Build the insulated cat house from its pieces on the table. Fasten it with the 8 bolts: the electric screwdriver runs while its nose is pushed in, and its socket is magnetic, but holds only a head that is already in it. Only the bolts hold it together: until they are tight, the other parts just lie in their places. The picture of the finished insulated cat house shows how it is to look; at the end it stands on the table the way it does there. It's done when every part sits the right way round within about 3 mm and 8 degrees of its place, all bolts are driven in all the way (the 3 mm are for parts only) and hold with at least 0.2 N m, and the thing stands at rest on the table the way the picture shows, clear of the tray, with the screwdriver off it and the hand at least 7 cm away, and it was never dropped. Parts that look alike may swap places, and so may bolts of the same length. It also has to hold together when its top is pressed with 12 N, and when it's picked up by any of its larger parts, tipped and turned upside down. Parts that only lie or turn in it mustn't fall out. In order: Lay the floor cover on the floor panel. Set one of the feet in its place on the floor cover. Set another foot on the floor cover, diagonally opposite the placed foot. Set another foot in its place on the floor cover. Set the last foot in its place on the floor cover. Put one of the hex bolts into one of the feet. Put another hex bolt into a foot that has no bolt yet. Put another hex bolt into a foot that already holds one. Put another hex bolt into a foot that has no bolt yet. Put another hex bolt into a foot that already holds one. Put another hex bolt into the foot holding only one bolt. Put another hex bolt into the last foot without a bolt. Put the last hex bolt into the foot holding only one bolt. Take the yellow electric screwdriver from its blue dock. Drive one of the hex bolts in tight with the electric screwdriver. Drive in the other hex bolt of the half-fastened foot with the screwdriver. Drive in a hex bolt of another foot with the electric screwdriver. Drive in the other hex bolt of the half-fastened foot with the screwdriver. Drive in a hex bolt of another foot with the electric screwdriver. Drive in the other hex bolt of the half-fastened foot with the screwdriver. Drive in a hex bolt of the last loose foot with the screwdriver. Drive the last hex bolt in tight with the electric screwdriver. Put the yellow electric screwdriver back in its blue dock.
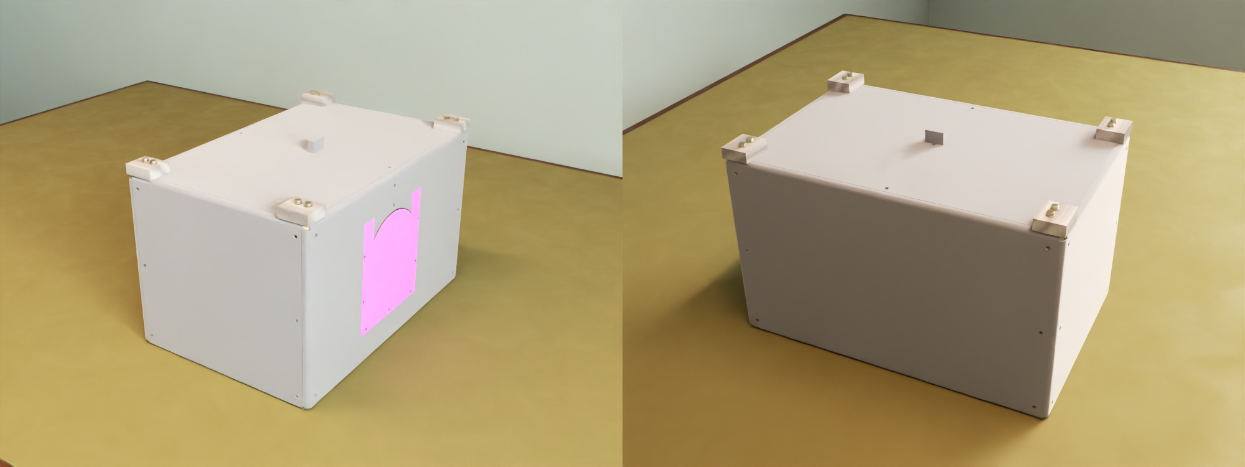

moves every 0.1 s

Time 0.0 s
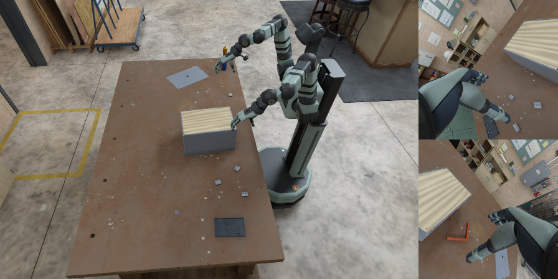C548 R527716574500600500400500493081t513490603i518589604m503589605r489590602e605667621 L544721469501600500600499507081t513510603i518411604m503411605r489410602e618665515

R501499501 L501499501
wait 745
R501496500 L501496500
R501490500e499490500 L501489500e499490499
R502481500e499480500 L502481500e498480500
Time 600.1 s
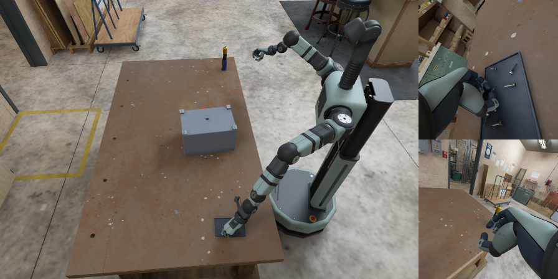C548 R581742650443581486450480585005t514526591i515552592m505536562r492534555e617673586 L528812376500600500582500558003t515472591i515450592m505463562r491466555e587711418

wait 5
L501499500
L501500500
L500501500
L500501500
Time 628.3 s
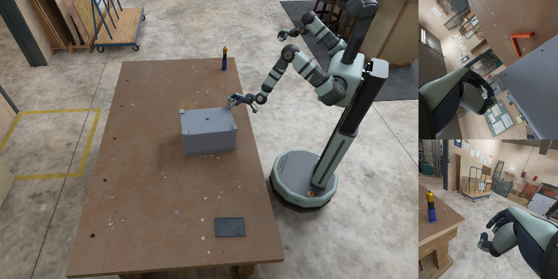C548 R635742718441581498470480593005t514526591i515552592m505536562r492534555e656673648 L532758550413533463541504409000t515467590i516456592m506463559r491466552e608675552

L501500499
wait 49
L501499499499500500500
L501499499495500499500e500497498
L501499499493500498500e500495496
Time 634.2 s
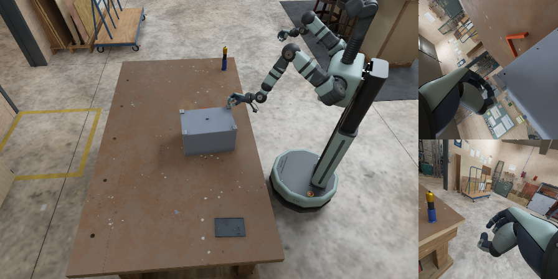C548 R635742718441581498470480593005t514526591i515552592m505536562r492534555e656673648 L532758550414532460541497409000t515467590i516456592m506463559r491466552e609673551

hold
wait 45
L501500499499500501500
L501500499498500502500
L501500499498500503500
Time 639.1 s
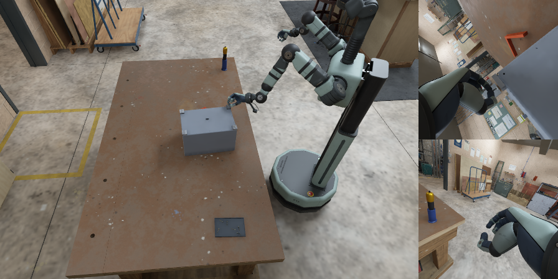C548 R635742718441581498470480593005t514526591i515552592m505536562r492534555e656673648 L532758550414530460541495409000t515467590i516456592m506463559r491466552e608674551

hold
L501499499499500501500
hold
hold
hold
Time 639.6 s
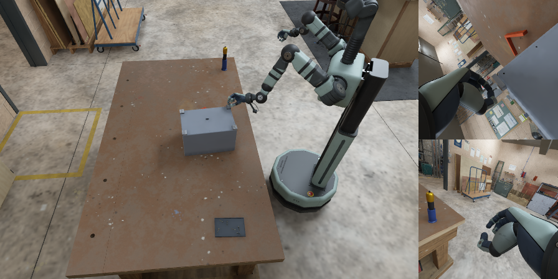C548 R635742718441581498470480593005t514526591i515552592m505536562r492534555e656673648 L532758550413528459541495409000t515467590i516456592m506463559r491466552e608674551

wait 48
R501502499 L501502499
R501505499e499508500 L501506499
R501507499 L501508499
R500504498 L501505499
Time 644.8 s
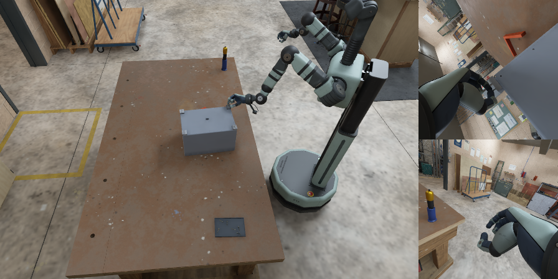C548 R635745718441581498470480593005t514526591i515552592m505536562r492534555e656675648 L532760550413528459541495409000t515467590i516456592m506463559r491466552e608677551

hold
hold
hold
hold
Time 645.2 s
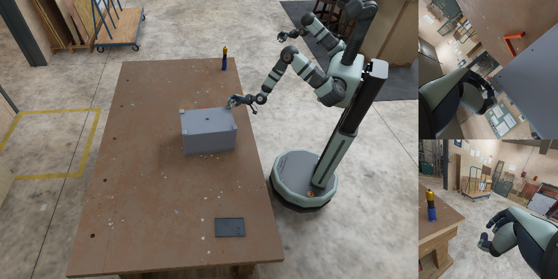C548 R635745718441581498470480593005t514526591i515552592m505536562r492534555e656675648 L532760550413528459541495409000t515467590i516456592m506463559r491466552e608677551

hold
hold
hold
hold
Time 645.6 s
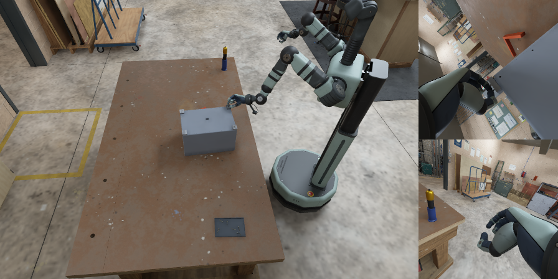C548 R635745718441581498470480593005t514526591i515552592m505536562r492534555e656675648 L532760550413528459541495409000t515467590i516456592m506463559r491466552e608677551

hold
hold
hold
hold
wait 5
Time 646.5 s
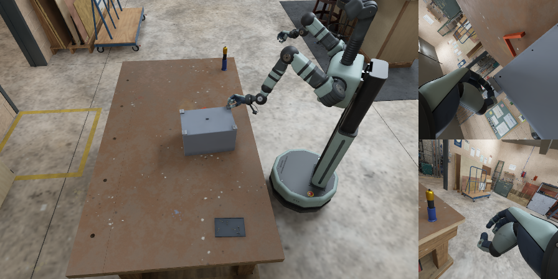C548 R635745718441581498470480593005t514526591i515552592m505536562r492534555e656675648 L532760550413528459541495409000t515467590i516456592m506463559r491466552e608677551

hold
hold
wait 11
R501500499 L500501499
R501501499 L500502499
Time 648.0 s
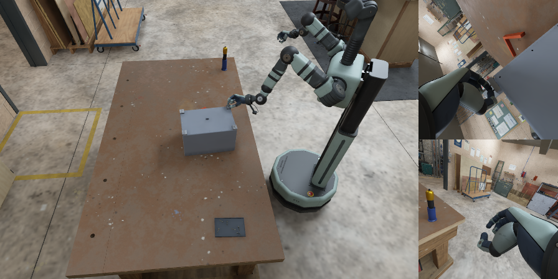C548 R635745718441581498470480593005t514526591i515552592m505536562r492534555e656675648 L532760550413528459541495409000t515467590i516456592m506463559r491466552e608677551

hold
L501500499
hold
hold
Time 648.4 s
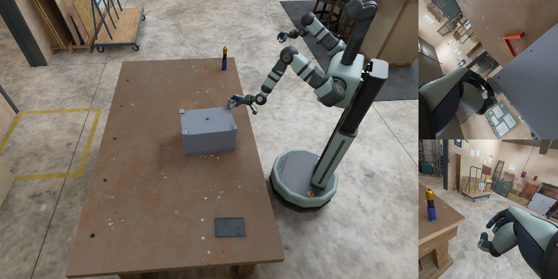C548 R635745718441581498470480593005t514526591i515552592m505536562r492534555e656675648 L532761550413528459541495409000t515467590i516456592m506463559r491466552e607677551

hold
hold
hold
hold
Lt500499500i500501500
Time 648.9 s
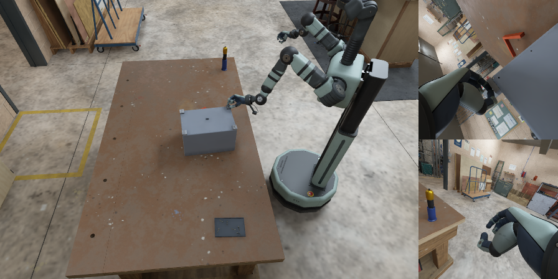C548 R635745718441581498470480593005t514526591i515552592m505536562r492534555e656675648 L532761550413528459541495409000t515467590i516456592m506463559r491466552e607677551

Lt500501500i500499500
hold
hold
Lt500504500i499495500m500500501r500500501
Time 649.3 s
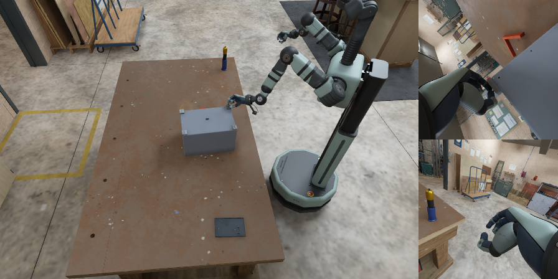C548 R635745718441581498470480593005t514526591i515552592m505536562r492534555e656675648 L532761550413528459541495409000t515468590i516455592m506463559r491466552e607677551

Lt500507500i499492500m500500502r500500502
Lt500505500m500500503r500500503
hold
hold
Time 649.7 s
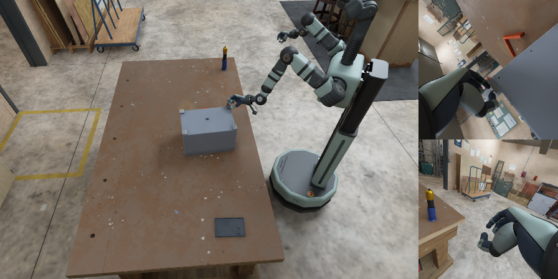C548 R635745718441581498470480593005t514526591i515552592m505536562r492534555e656675648 L532761550413528459541495409005t515473590i515448592m506463562r491466555e607677551

Lr500500501
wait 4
L502499499
L504498500
L506497501
L508496501
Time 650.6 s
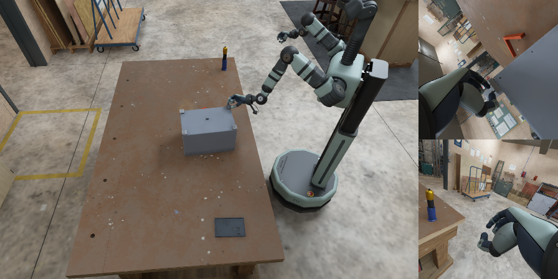C548 R635745718441581498470480593005t514526591i515552592m505536562r492534555e656675648 L533760551413528459541495409005t515473590i515448592m506463562r491466555e608677551

L510493502
L511490503
L510491503
hold
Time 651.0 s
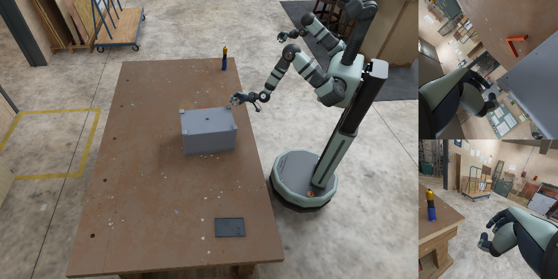C548 R635745718441581498470480593005t514526591i515552592m505536562r492534555e656675648 L537758552413528459541495409005t515473590i515448592m506463562r491466555e610674551

hold
hold
hold
hold
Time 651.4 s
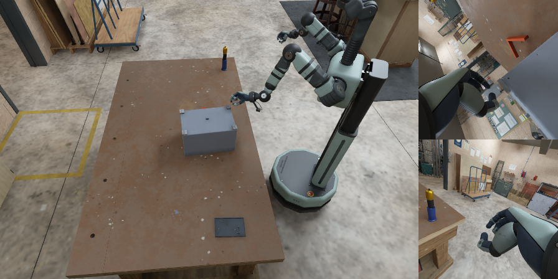C548 R635745718441581498470480593005t514526591i515552592m505536562r492534555e656675648 L537757552413528459541495409005t515473590i515448592m506463562r491466555e610673551

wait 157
L501499499
L501496497502498500500
L501491495503497499500t500499500i500501500
L501486489505494499500i500502499
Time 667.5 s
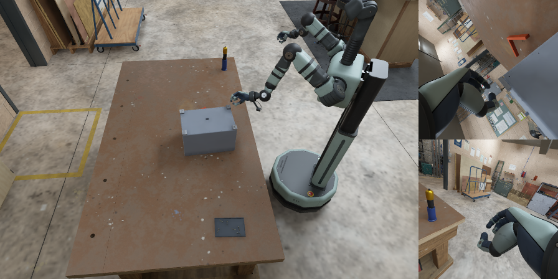C548 R635745718441581498470480593005t514526591i515552592m505536562r492534555e656675648 L537756552414530458543497410005t515473590i515448592m506463562r491466555e610672550

R501499498 L502481483507491499500t500495498i501505498m500500499r500500499
L501477475510488498500t501491496i502508496m500500497r500500497
L499474470512487498500t501490495i502509495
L499477466512486497500t501493497i501506497m500500497
